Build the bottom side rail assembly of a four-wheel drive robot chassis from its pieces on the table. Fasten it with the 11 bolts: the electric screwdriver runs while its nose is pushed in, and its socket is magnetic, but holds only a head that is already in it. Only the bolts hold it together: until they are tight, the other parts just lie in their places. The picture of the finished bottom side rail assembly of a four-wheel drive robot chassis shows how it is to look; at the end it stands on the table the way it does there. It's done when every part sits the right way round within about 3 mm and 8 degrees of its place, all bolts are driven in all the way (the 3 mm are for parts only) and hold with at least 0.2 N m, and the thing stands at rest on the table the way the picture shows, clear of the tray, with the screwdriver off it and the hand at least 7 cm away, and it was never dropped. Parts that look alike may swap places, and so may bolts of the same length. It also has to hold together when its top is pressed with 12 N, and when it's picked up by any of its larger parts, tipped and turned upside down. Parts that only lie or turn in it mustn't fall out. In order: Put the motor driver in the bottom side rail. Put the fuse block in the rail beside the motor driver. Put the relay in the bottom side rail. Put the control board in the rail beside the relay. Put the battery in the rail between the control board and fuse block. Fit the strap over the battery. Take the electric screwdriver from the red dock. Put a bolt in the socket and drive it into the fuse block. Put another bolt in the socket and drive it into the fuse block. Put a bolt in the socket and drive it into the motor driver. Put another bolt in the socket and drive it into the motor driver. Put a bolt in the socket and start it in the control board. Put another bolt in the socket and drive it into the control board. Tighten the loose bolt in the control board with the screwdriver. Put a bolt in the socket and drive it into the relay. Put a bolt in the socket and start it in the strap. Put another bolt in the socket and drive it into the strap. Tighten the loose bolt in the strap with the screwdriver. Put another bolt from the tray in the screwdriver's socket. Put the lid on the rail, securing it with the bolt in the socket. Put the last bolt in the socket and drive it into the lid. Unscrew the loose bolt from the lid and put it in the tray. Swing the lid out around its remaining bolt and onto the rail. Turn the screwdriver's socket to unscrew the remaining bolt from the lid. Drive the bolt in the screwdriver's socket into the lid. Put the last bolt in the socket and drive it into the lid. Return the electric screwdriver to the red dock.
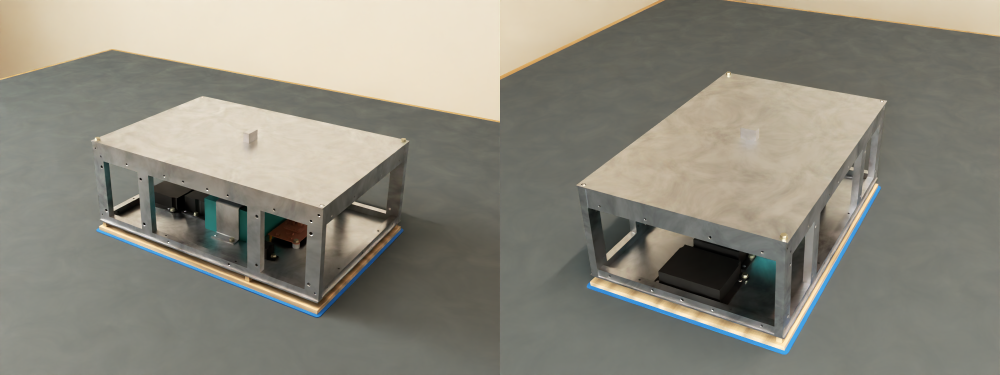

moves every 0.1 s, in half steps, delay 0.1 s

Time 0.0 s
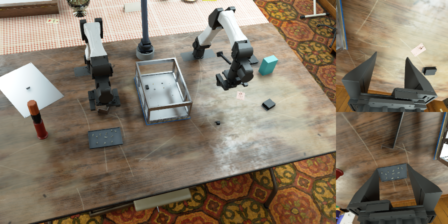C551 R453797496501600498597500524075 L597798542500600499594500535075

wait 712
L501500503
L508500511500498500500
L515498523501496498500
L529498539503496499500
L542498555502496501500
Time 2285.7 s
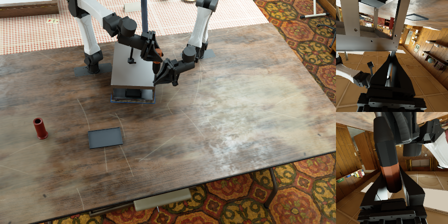C551 R515753527597525491509501600036 L512794527412508453548500412011

R494502557513476500500
R494498548511478496500
R494500535510482498500
R492510521511488501500
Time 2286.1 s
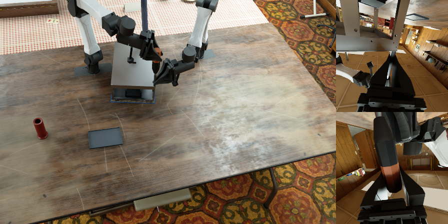C551 R514752527597523489511501599036 L512794527412508453547500412011

R487526507513496506500
R481548493515504514500
R478562482516510522500
R472574470518518527500
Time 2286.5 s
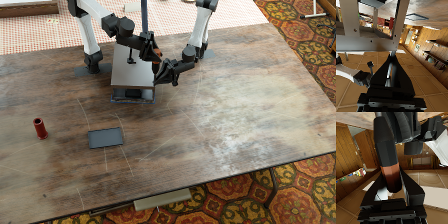C551 R514753526597523490510499599036 L512794527412508452548500412011

R471576465518524531500
R475572461513526531500
R479554462507524526500
R488534467500520518500
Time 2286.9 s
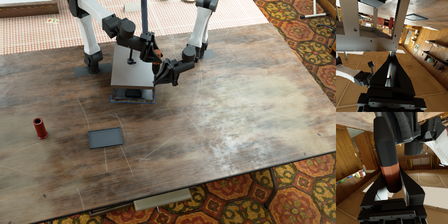C551 R515753525597524492509497600036 L512794527413508452548501412011

R497514476495514511500
R506494487492508503500
R512484504492500498500
R512480520492492494500
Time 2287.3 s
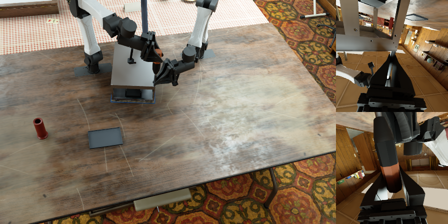C551 R515752525597525493508498600036 L512794527413508452548501412011

R511488537496486494500
R503500551504484497500
R495520563514480503500
R485546566524478510500
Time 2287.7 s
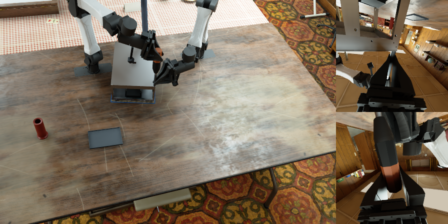C551 R515752527596525491509501600036 L512794527412508453548501412011

R474566570533480519500
R464582567539484524500
R460588556542488528500
R463588542539492529500
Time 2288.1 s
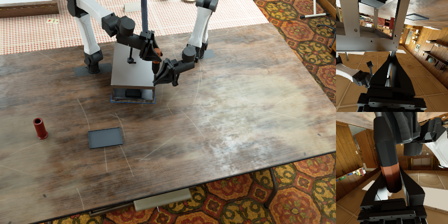C551 R514753527597522488512501599036 L512794527412508453547500412011

R469578522533498528500
R477560497522504522500
R488536478510508516500
R495510462500514509500
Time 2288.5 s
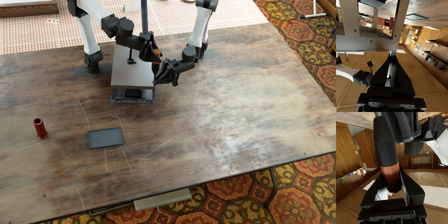C551 R514753526597522490511499599036 L512794527412508452548500412011

R500490451491516504500
R506476443484518501500
R510476445482518500500
R509484455484516501500
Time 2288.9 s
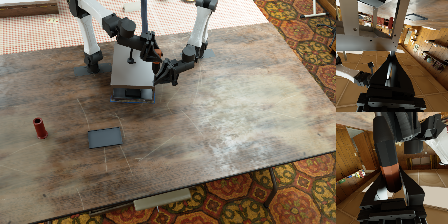C551 R515752525597524492509497600036 L512794527413508452549501413011

R504498470489514504500
R498522490498510508500
R494544513508506515500
R483564534518500522500
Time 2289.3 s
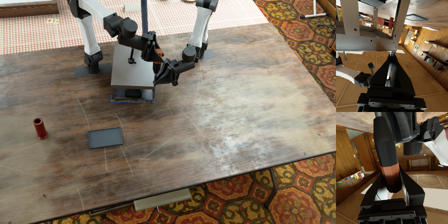C551 R516752525596526494507498600036 L512794527413508452548502413011

R477574555525496526500
R470574568532490525500
R471566571534486522500
R476552573532480516500
